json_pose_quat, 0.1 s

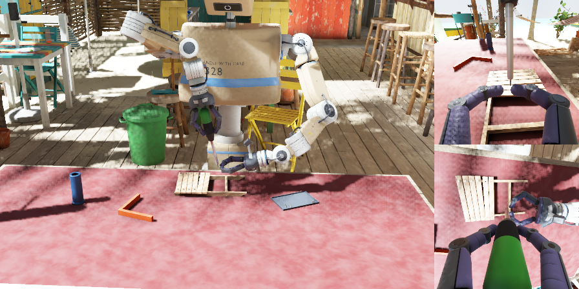R 340 -65 238, 3 23 -97, 0 97 23, 28, tips 0 -22 145, 0 23 146. L 348 -25 97, 1 -97 -24, -100 -1 0, 10, tips 0 14 130, 0 -12 130. Base. Camera 1936 50 828, -93 -5 -37, -5 100 0
{"right": {"position": [0.340, -0.065, 0.238], "rotation": [0.012, 0.004, 0.993, 0.114], "gripper": 0.028, "thumb": [0.000, -0.022, 0.145], "index": [0.000, 0.023, 0.146]}, "left": {"position": [0.348, -0.025, 0.097], "rotation": [0.433, 0.560, -0.556, 0.436], "gripper": 0.010, "thumb": [0.000, 0.014, 0.130], "index": [0.000, -0.012, 0.130]}, "base": [0.000, 0.000, 0.000]}

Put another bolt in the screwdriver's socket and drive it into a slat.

{"right": {"position": [0.312, -0.085, 0.235], "rotation": [0.012, 0.003, 0.997, 0.076], "gripper": 0.013, "thumb": [0.000, 0.005, 0.132], "index": [0.000, -0.016, 0.126]}, "left": {"position": [0.347, -0.010, 0.099], "rotation": [0.426, 0.567, -0.558, 0.432], "gripper": 0.012, "index": [0.000, -0.014, 0.130]}}
